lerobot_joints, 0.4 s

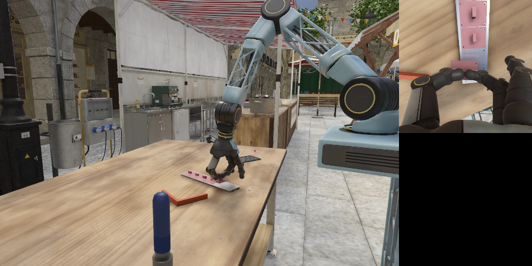R joints 27 46 43 133 -89 37 -159, 558 54 813, 16 -12 -98, -36 -93 5, 0, tips 0 -15 158, 30 95 176, 0 9 160, -30 94 176. Torso joints 506. Base. Camera 82 1012 1177, 51 -84 -16, -86 -52 0
{"j1.pos": 26.9, "j2.pos": 45.7, "j3.pos": 43.3, "j4.pos": 132.5, "j5.pos": -89.2, "j6.pos": 36.8, "j7.pos": -159.4, "grip.pos": 0, "thumb_x.pos": 0.0, "thumb_y.pos": -14.8, "thumb_z.pos": 158.4, "index_x.pos": 30.3, "index_y.pos": 94.9, "index_z.pos": 176.3, "middle_x.pos": 0.0, "middle_y.pos": 8.7, "middle_z.pos": 160.3, "ring_x.pos": -30.3, "ring_y.pos": 94.4, "ring_z.pos": 176.3, "t1.pos": 505.6, "forward.pos": 0.0, "left.pos": 0.0, "turn_left.pos": 0.0}

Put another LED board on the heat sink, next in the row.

{"j1.pos": 29.7, "j2.pos": 47.4, "j3.pos": 41.1, "j4.pos": 131.8, "j5.pos": -94.7, "j6.pos": 34.8, "j7.pos": -164.5, "grip.pos": 0, "thumb_x.pos": 0.0, "thumb_y.pos": -7.8, "thumb_z.pos": 154.2, "index_x.pos": 30.3, "index_y.pos": 95.4, "index_z.pos": 175.9, "middle_x.pos": 0.0, "middle_y.pos": -0.9, "middle_z.pos": 155.1, "ring_x.pos": -30.3, "ring_y.pos": 94.5, "ring_z.pos": 176.3, "t1.pos": 504.7, "forward.pos": -0.1, "left.pos": 0.0, "turn_left.pos": 0.0}
